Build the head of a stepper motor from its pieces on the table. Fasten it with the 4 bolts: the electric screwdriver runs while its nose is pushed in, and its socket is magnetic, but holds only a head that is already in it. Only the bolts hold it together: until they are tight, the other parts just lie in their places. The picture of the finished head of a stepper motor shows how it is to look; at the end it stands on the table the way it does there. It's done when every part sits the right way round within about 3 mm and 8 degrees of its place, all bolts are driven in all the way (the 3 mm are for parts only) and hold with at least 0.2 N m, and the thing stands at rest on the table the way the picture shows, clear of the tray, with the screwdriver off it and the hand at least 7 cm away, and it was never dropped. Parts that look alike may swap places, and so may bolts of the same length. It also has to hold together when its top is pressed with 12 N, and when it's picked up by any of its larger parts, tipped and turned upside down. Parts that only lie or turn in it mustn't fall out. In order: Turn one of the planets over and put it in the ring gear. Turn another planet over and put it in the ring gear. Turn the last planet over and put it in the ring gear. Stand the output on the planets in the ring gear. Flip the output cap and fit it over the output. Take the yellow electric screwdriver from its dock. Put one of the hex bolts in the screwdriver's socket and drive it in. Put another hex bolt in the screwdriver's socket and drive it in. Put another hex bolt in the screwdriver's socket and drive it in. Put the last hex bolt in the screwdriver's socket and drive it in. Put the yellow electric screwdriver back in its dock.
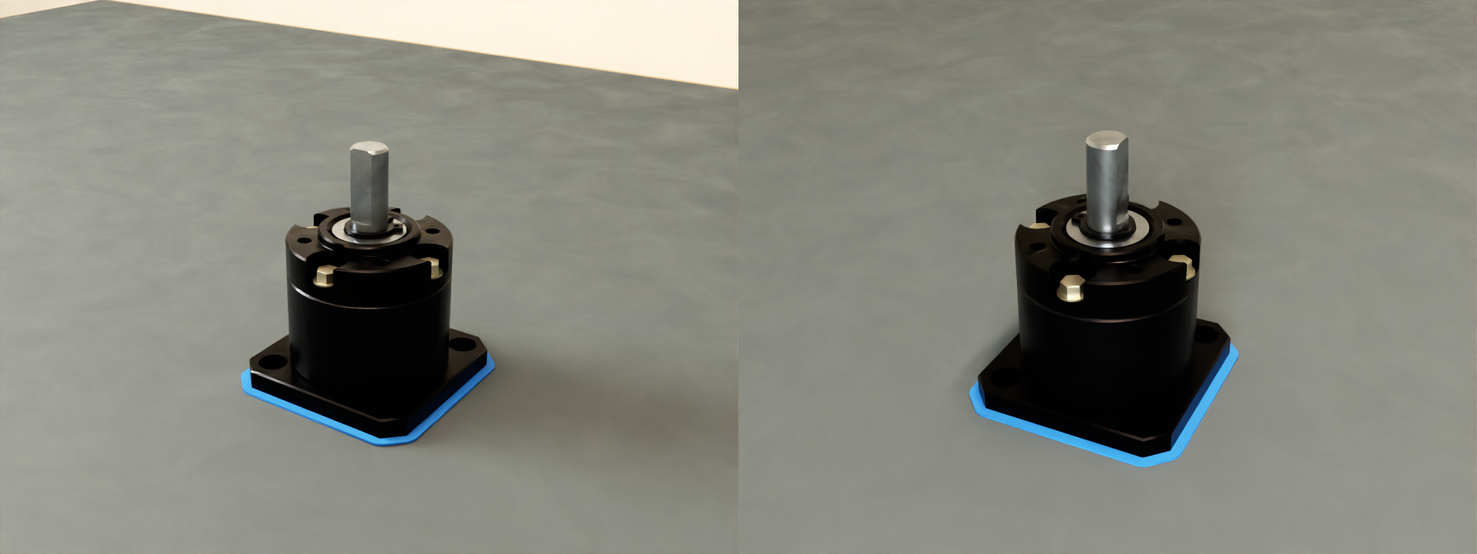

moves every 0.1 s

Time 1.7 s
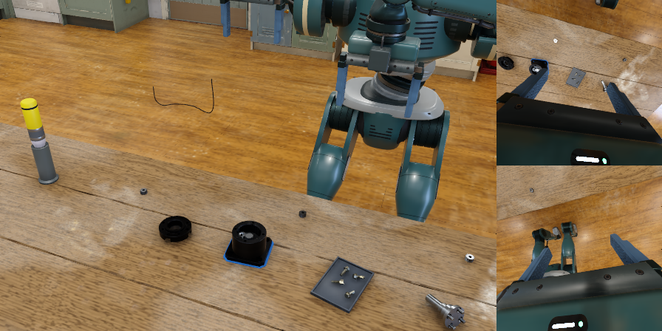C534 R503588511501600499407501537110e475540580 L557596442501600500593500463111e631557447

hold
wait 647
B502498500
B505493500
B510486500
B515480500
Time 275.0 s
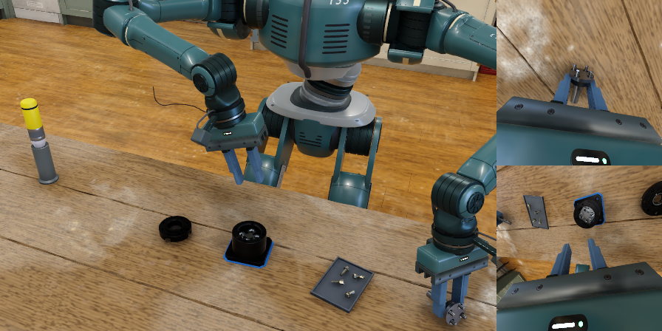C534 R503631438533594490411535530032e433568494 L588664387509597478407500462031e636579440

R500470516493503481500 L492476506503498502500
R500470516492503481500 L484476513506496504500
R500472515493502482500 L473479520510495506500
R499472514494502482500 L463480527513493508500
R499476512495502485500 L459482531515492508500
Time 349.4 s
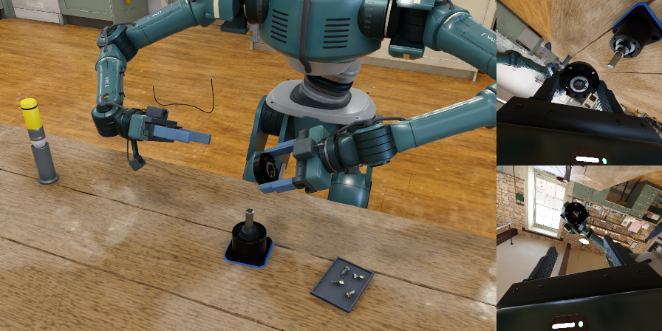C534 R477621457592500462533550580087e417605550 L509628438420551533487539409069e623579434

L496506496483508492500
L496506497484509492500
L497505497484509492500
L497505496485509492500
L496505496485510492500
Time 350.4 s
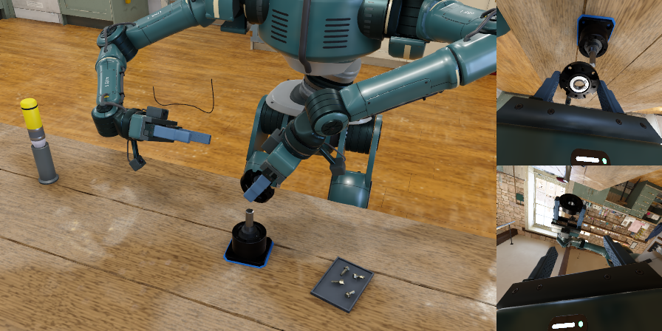C534 R477621457592500462533550580087e417605550 L505635434452585520457497410069e601559429

L497504496488513490500
L498504496489514490500
L498504496489514490500
L498504496490514490500
L497504495491514489500
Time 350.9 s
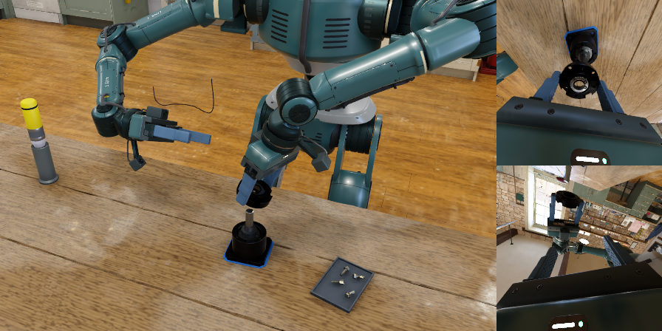C534 R477621457592500462533550580087e417605550 L504637432472595511435490425069e588555430

L497504496491514489500
L497504496492514489500
L498504496493514489500
L498506497494513489500
L498507498495511491500
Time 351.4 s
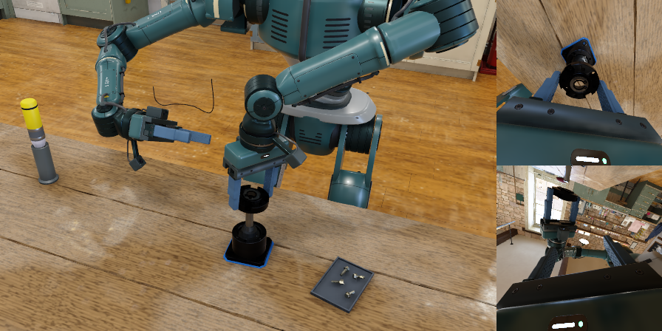C534 R477621457592500462533550580087e417605550 L503639430494600502416496445069e574554433

L498507499497508494500
L499505499498504497500
L500503499
L500501499
hold
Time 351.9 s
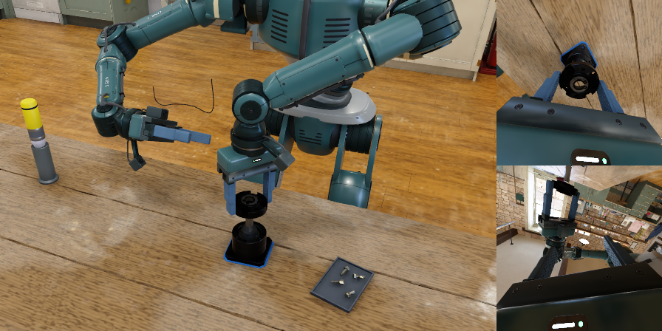C534 R477621457592500462533550580087e417605550 L502642430500600499412499452069e569555434

hold
L500500500
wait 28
L501500500500501500500
L501502500
L500504501e497499501
L500505501
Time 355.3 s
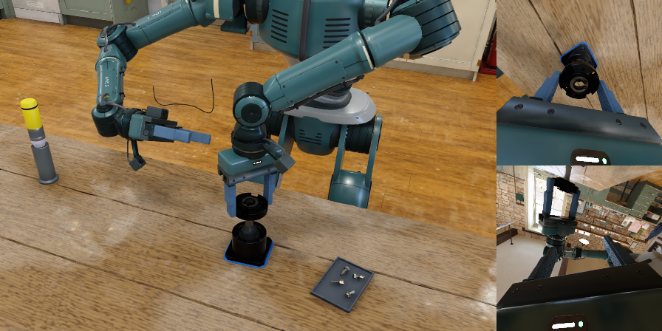C534 R477621457592500462533550580087e417604550 L502643430500600500412500452069e569555434

L500505500
L500506500
L500506500
L500505500
L500505500
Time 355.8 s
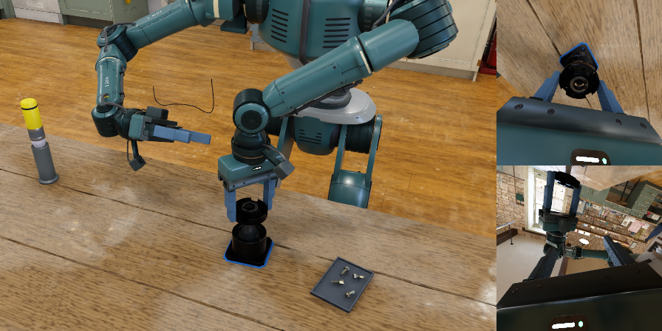C534 R477621457592500462533550580087e417604550 L502646430500600499412499452069e568556434

L500505500
L500506500
L500505500
L500505500
L500505500
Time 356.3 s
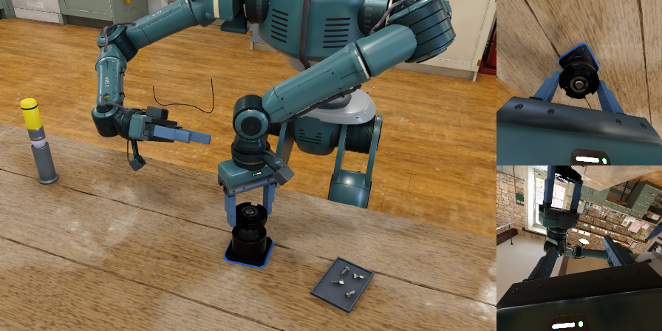C534 R477621457592500462533550580087e417604550 L502649430500600499412499452069e568558434

L500506500
L500506500
L500505500
L500505500
L500505500
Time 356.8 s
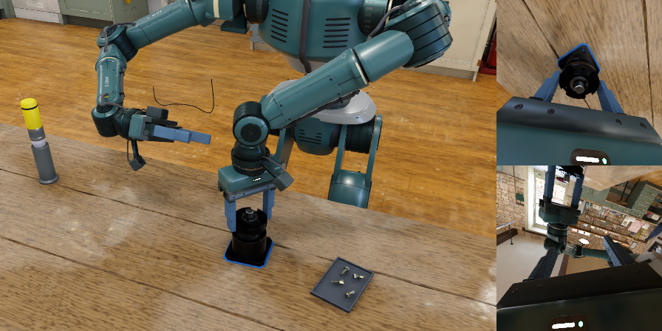C534 R477621457592500462533550580087e417604550 L502653430500600499412499452069e567560434

L500506500
L500506500
L500505500
L500505500
L500505500
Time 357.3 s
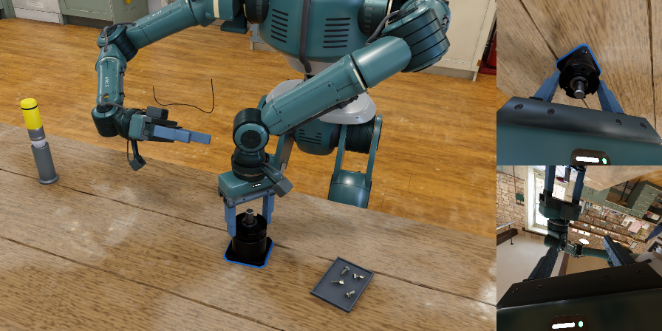C534 R477621457592500462533550580087e417604550 L502656430500600499412499452069e566562434

L500506500
L500505500
L500505500
L500504499
hold
hold
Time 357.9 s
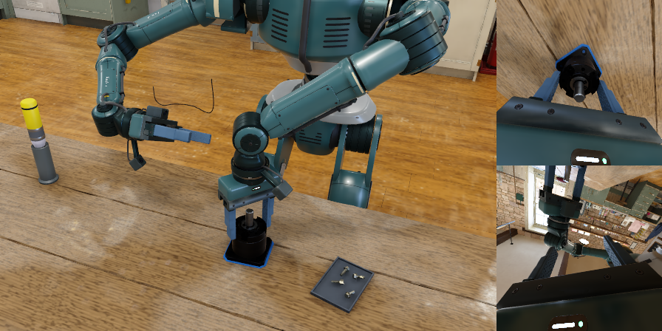C534 R477621457592500462533550580087e417604550 L502657430500600499412500452069e566563434

hold
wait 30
L500504499500501500518
hold
hold
L500500500500500500500
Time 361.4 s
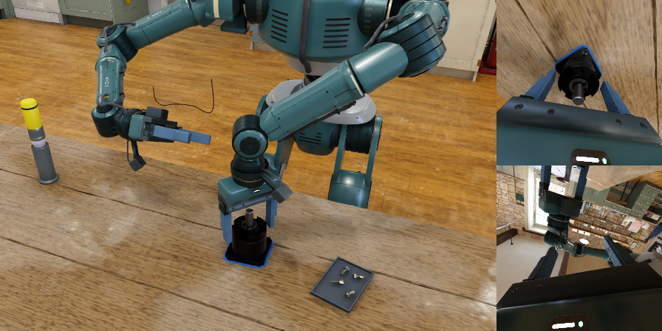C534 R477621457592500462533550580087e417604550 L502658429500600500412500453086e566564434

hold
hold
hold
L501497501
L501493501
L500485500
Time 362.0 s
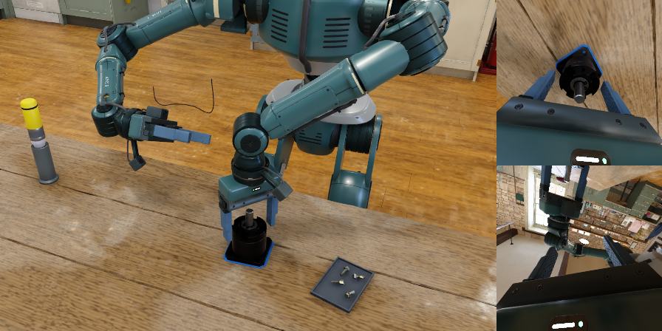C534 R477621457592500462533550580087e417604550 L502657430500600499412500453087e566563434

L500479500
L500476500
L500476500
L500481500
L500488500
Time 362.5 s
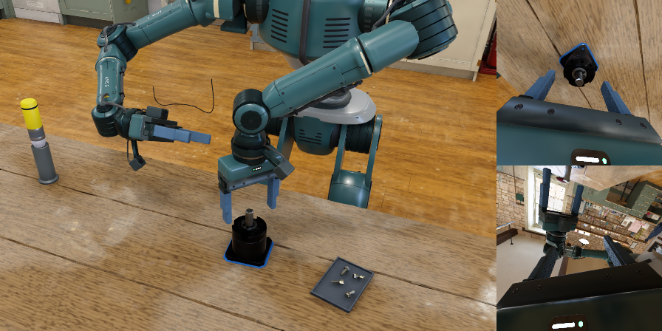C534 R477621457592500462533550580087e417604550 L502646430500600499412500453087e569556434

L500494500
L500498500
hold
hold
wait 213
R500498500 L500498500
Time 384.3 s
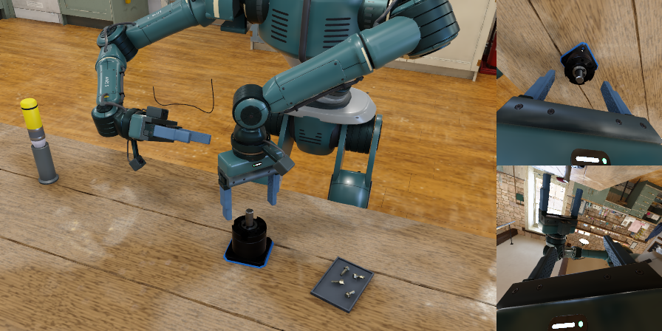C534 R477621457592500462533550580087e417604550 L502644430500600500412500453087e569556434

R500492500e499490499 L500492500e499490501
R500484500e499481499 L500484500
R500476500e500474500 L500476500e499475500
R500472500e500471500 L500472500e500472500
R500470500e500469500 L500470500e500470500
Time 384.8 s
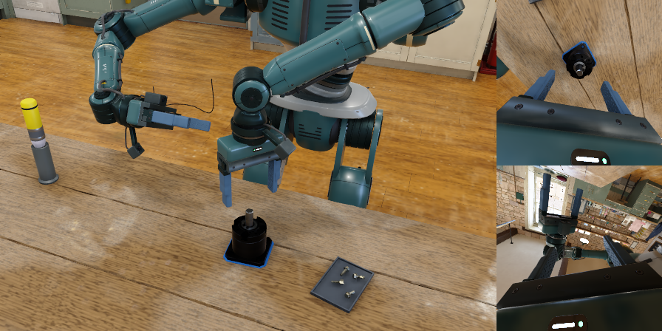C534 R477612457592500462533550580087e416595550 L502635430500600499412500453087e569546435

R500470500e501469500 L500470500e500469499
R500472500e502471500 L500472500e500472498
R500479500e503477500 L500479500e500478498
R500487500e504485500 L500487500
R500495500
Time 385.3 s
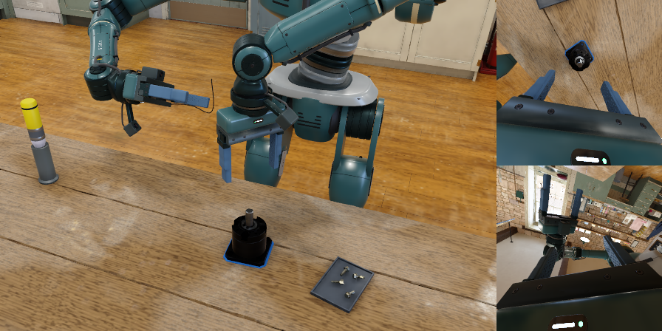C534 R477599457592500462533550580087e416582550 L502622430500600499412500453087e569533435

hold
hold
hold
hold
hold
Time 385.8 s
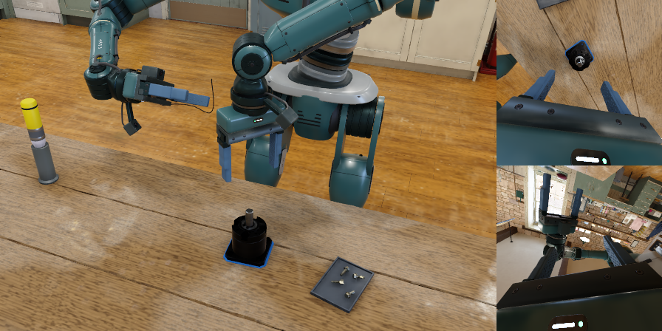C534 R477599457592500462533550580087e417582550 L502622430500600499412500453087e568533435

hold
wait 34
R499500501500500500464 L501500500500500500460
R496501502501500502500 L504503498500498500460
R490502504502500505500 L508508495500495500460
R482503506504500509500 L514515492500490500460
